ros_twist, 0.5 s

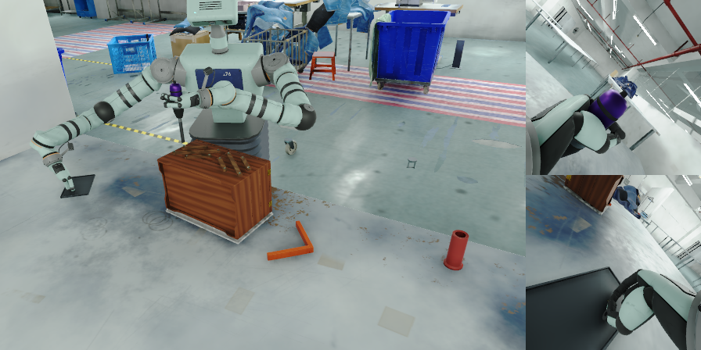R 521 -493 0, -9 11 -99, 75 66 1, 0, tips 15 34 89, 16 45 90, 6 38 54. L 550 -80 368, 1 -100 8, -100 -1 4, 0, tips 11 -38 97, 17 -27 97, 5 -37 69. Base. Camera 1683 390 750, -86 -13 -49, -13 99 -4

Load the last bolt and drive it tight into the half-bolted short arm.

right_twist: {linear: {x: -0.006, y: -0.005, z: 0.000}, angular: {x: -0.01, y: 0.00, z: 0.52}}
right_gripper: {position: 0.000}
right_thumb: {thumb_x: -0.001, thumb_y: -0.010, thumb_z: 0.004}
right_index: {index_x: -0.001, index_y: 0.010, index_z: 0.004}
right_middle: {middle_x: 0.000, middle_y: 0.000, middle_z: 0.000}
left_twist: {linear: {x: 0.000, y: 0.000, z: 0.000}, angular: {x: 0.00, y: 0.00, z: 0.00}}
left_gripper: {position: 0.000}
left_thumb: {thumb_x: 0.000, thumb_y: 0.000, thumb_z: 0.000}
left_index: {index_x: 0.000, index_y: 0.000, index_z: 0.000}
left_middle: {middle_x: 0.000, middle_y: 0.000, middle_z: 0.000}
cmd_vel: {linear: {x: 0.000, y: 0.000}, angular: {z: 0.000}}
